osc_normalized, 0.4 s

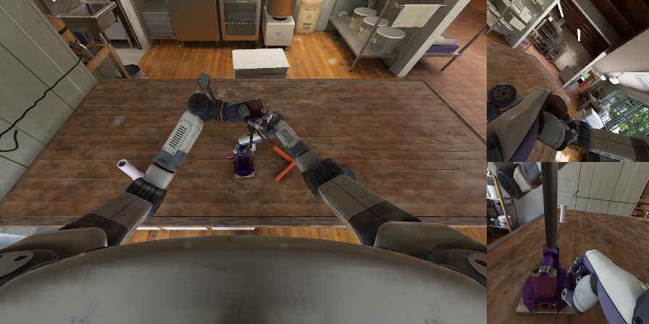R 532 7 23, -50 21 -84, 18 97 14, 0, tips 17 41 106, 19 50 107, 7 45 63, -10 43 56, -22 42 51. L 461 -74 322, -75 -66 -2, -66 75 -2, 0, tips 16 -23 123, 20 -31 117, 7 -42 77, -10 -39 76, -22 -36 73. Base. Head 0 58. Camera 120 0 656, 53 0 -85, 0 -100 0

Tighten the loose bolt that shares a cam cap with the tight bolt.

[0.000, 0.000, 0.000, 0.000, 0.000, 0.000, 1.00, 0.000, 0.000, 0.000, 0.000, 0.000, 0.000, 0.000, 0.000, 0.000, 0.000, 0.000, 0.000, 0.000, 0.000, 0.000, -0.094, -0.017, -0.066, -0.007, 0.020, 0.001, 1.00, 0.000, 0.000, 0.000, 0.000, 0.000, 0.000, 0.000, 0.000, 0.000, 0.000, 0.000, 0.000, 0.000, 0.000, 0.000, 0.000, 0.000, 0.000, 0.000, 0.000]
